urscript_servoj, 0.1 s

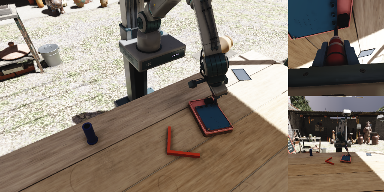R joints -1 43 -14 89 37 68 78, 596 18 152, -13 45 -88, -93 25 26, 30. Torso joints 506. Base. Camera 940 -530 688, -63 35 -69, 50 87 -2
servoj([-0.0177, 0.7505, -0.2414, 1.5528, 0.6544, 1.1865, 1.3563])
rq_move(185)
set_torso([0.506])
set_base([0.000, 0.000, 0.0000])

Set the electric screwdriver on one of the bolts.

servoj([-0.0806, 0.7186, -0.2708, 1.5834, 0.6120, 1.1336, 1.4088])
rq_move(255)
set_base([0.000, 0.000, -0.0002])
